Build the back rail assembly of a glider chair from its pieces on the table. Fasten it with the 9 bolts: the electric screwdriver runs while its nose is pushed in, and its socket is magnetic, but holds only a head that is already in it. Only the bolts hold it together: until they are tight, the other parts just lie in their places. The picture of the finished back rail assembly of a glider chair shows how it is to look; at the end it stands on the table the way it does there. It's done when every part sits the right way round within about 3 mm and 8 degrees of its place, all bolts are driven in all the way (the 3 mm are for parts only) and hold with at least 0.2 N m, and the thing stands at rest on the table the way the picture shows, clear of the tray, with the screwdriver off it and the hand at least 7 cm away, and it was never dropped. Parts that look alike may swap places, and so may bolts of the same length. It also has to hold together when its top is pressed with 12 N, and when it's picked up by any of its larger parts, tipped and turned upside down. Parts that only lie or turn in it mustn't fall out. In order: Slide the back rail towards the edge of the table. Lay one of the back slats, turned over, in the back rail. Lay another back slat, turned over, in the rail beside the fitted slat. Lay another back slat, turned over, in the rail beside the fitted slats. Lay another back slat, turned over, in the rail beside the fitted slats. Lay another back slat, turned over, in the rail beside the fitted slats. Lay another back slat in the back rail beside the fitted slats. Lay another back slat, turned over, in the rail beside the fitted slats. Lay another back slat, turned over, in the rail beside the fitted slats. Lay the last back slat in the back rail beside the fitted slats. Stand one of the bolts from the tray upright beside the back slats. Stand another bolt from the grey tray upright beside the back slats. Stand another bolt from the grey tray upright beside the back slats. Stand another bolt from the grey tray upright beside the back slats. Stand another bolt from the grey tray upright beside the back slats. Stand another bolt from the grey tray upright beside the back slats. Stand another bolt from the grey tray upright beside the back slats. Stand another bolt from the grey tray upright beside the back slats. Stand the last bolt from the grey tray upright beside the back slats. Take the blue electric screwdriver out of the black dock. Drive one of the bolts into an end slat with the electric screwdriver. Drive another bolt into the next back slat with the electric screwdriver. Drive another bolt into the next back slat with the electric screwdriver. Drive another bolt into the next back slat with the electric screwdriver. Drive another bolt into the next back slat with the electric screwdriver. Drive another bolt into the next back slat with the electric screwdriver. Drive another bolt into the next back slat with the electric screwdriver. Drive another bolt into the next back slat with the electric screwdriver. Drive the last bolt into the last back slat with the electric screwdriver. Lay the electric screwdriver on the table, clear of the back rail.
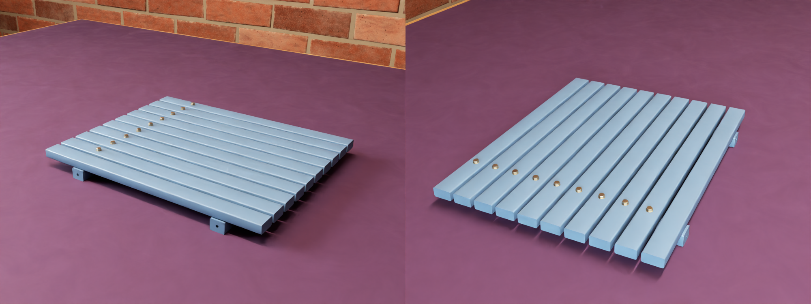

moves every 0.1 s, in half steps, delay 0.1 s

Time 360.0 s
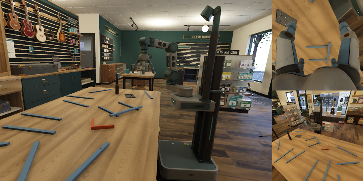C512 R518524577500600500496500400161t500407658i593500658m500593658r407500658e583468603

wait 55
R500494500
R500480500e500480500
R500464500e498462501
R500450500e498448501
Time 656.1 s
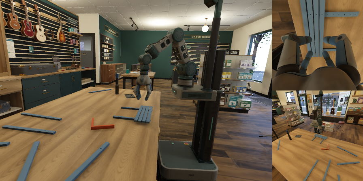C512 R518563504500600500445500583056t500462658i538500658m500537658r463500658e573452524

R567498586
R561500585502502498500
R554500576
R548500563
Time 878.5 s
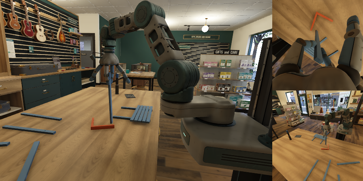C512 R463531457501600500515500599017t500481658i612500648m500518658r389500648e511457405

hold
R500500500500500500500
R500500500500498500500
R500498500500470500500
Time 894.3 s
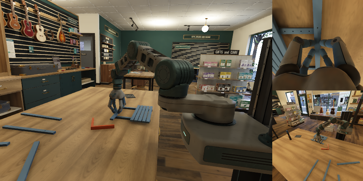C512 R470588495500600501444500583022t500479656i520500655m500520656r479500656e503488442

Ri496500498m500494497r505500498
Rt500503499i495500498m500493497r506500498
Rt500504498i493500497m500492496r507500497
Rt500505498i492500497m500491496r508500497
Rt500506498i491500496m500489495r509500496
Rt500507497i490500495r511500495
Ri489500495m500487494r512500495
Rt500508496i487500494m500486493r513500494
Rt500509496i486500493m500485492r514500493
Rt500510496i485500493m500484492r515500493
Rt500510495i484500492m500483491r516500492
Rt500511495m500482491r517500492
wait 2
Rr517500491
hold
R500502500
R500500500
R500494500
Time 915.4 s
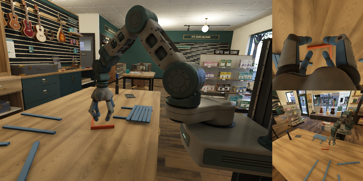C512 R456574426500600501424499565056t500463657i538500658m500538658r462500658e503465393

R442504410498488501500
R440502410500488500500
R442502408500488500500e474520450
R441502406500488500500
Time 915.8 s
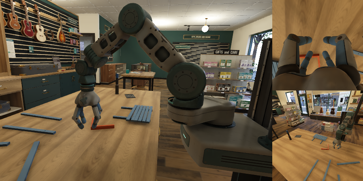C512 R443574406500600501418500558056t500463657i538500658m500538658r462500658e497468383

R443500407498488501500
R443500411498490501500
R443500411500490500500
R443500411501488502500
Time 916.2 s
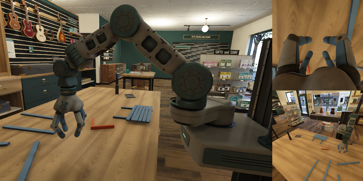C512 R430574387501600501414500551056t500463657i538500658m500538658r462500658e491473374

R443504411499488503500
R445506411498488501500
R444504409500488500500
R445502411501490502500
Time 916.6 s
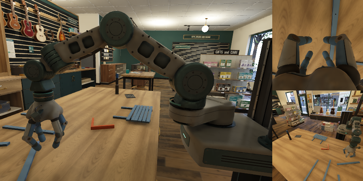C512 R418575367501600501410500543056t500463657i538500658m500538658r462500658e484481366

R451502419499490503500
R459502433498492501500
R469502455498494501500
R482502475
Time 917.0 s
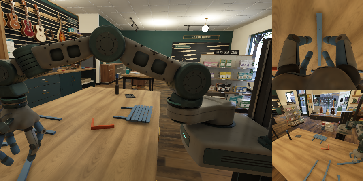C512 R409575353501600501408500538056t500463657i538500658m500538658r462500658e478491360

R493500490
hold
hold
hold
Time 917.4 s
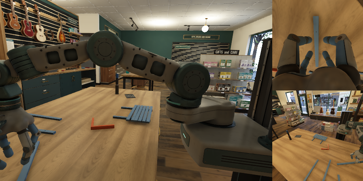C512 R409575351500600500407500538056t500463657i538500658m500538658r462500658e478492360

hold
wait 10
R499502503
R499508507
R498520514
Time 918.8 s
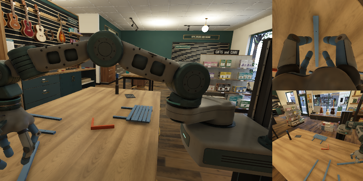C512 R408576352500600500407500538056t500463657i538500658m500538658r462500658e478493361

R496536521
R495544524
R494546525
R496540519
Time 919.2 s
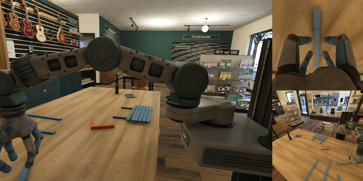C512 R407585357500600500407500538056t500463657i538500658m500538658r462500658e475497363

R498534514
R501526506
R501522502e500516496
R500518500
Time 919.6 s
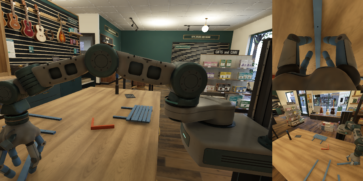C512 R407591359500600500407500538056t500463657i538500658m500538658r462500658e475501364

R499512498
R498506501
hold
hold
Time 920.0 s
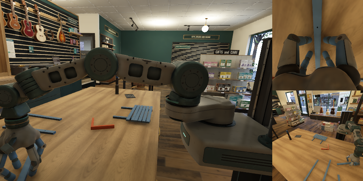C512 R407593359500600500407500538056t500463657i538500658m500538658r462500658e474503364

R500500500500498500500
hold
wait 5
Rt500505500i494500500m500495500r506500499
hold
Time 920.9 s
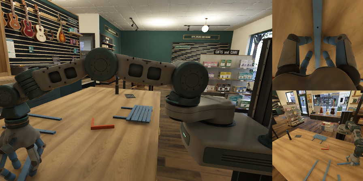C512 R407593359500600500407500537054t500464657i536500658m500537658r463500658e474503364

Rt500505500i494500500m500495500r506500500
Rt500505500i494500500m500495500r505500500
Rt500505500i494500500m500495500r505500500
Rt500505500i494500500m500495500r505500500
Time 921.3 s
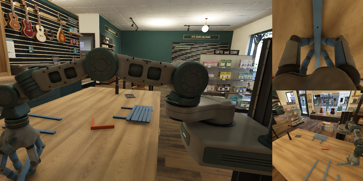C512 R407593359500600500407500537041t500471657i529500658m500530658r470500658e474503364

Rt500505500i494500500m500495500r505500500
Rt500505500i494500500m500495500r505500500
Rt500501500i499500500m500495500r505500500
Rt500499500i500500499m500495500r500500499
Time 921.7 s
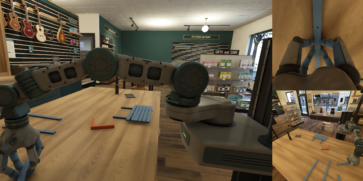C512 R407593359500600500407500537032t500474658i526500658m500525658r474500658e474503364

Rt500505498i492500496m500494497r506500497
Rt500511496i483500493m500487494r514500494
Rt500514494i480500491m500483491r519500492
Rt500507497i490500496m500491496r510500496
Ri491500496
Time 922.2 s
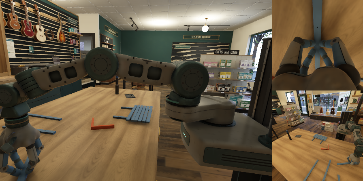C512 R407592359500600500407500537022t500479656i520500656m500520656r479500656e474503364

Rt500506498i490500496m500492497r509500496
Rt500506497i488500495m500491496r511500495
Rt500507497i487500494m500490495r512500495
Rt500508496i486500493m500489494r513500494
Rt500509496i485500493m500487494r514500493
Ri484500492m500486493r515500493
Rt500510495i483500491m500485492r516500492
Rt500511494i481500490m500484491r518500491
hold
Rt500511495
hold
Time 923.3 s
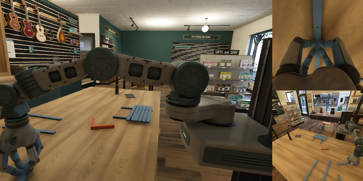C512 R407592359500600500407500537022t500479656i520500656m500520656r479500656e474503364

R503502501
R501496502
R501486502
R501474502
R507460510500502500500
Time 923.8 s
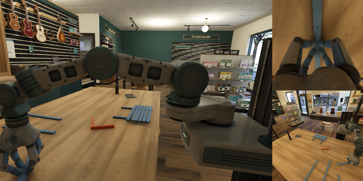C512 R407590359500600500407500537022t500479656i520500656m500520656r479500656e475500364

R513450525500504500500
R522448545499506498500
R530454563501508497500
R540466576500510496500
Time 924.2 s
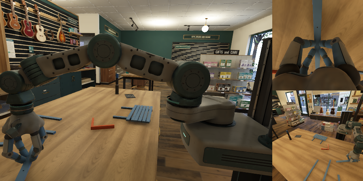C512 R411581366500600500408500540022t500479656i520500656m500520656r479500656e479489368

R548478584500510496500
R551488591500510496500
R552494593500512496500e525474541
R550498594500512496500
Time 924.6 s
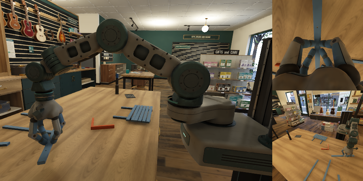C512 R422576387503600500412503548022t500479656i520500656m500520656r479500656e484480376

R550500594499512494500
R549498596499512494500
R549500596500512496500
R549500594502512495500
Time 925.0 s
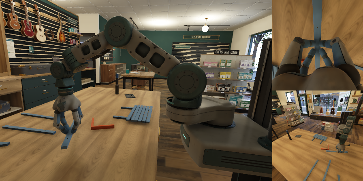C512 R433576407506600499417506555022t500479656i520500656m500520656r479500656e488476387

R550502594502512495500
R551502595500512496500
R550498594500512496500
R552496593502512495500e516500545
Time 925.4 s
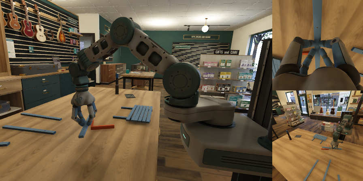C512 R443577425509600498422508562022t500479656i520500656m500520656r479500656e492474398

R552498593502512495500
R553498595500512496500
R553498599500512496500
R552500597502512495500
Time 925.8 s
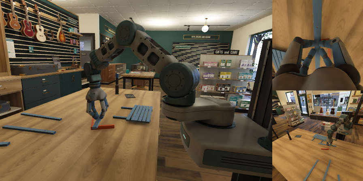C512 R454576445512599498428510568022t500479656i520500656m500520656r479500656e495475410

R550500594503512497500
R550500592503512497500
R552500593502512495500
R552502593500512496500e513520558
